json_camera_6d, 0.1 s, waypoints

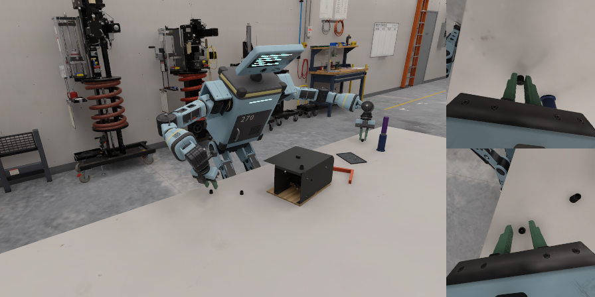R -53 166 1239, 26 65 72, 89 13 -44, 34. L 907 -64 1781, -12 99 7, 87 14 -47, 16. Base. Camera 624, -4 -94 -35
{"right": {"position": [-0.053, 0.166, 1.239], "rotation": [0.376, -0.752, 0.542, 0.890, 0.130, -0.437], "gripper": 0.034}, "left": {"position": [0.907, -0.064, 1.781], "rotation": [0.477, -0.002, 0.879, 0.870, 0.140, -0.472], "gripper": 0.016}, "base": [0.000, 0.000, 0.000]}

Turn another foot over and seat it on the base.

{"right": {"position": [-0.053, 0.166, 1.238], "rotation": [0.378, -0.751, 0.541, 0.889, 0.131, -0.439], "gripper": 0.034}, "left": {"position": [0.902, -0.071, 1.776], "rotation": [0.617, -0.407, 0.674, 0.779, 0.192, -0.597], "gripper": 0.013}, "base": [0.000, 0.000, 0.000]}
